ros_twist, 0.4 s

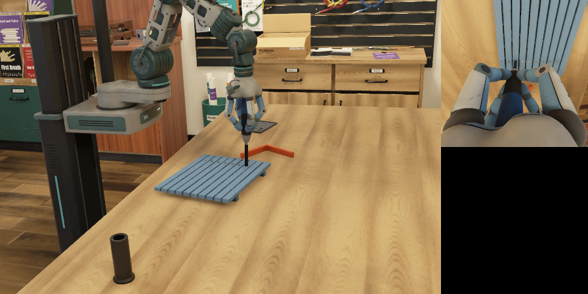R 572 -126 922, 1 -2 -100, -57 82 -2, 24, tips 0 -22 155, 20 0 155, 0 21 155, -21 0 155. Base. Camera 994 -1666 1400, -30 90 -32, 95 30 -5

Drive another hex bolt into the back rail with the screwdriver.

twist: {linear: {x: -0.001, y: 0.012, z: -0.001}, angular: {x: -0.09, y: -0.01, z: 0.00}}
gripper: {position: 0.009}
thumb: {thumb_x: 0.000, thumb_y: 0.000, thumb_z: 0.000}
index: {index_x: 0.000, index_y: 0.000, index_z: 0.000}
middle: {middle_x: 0.000, middle_y: 0.000, middle_z: 0.000}
ring: {ring_x: 0.000, ring_y: 0.000, ring_z: 0.000}
cmd_vel: {linear: {x: 0.000, y: 0.000}, angular: {z: 0.000}}
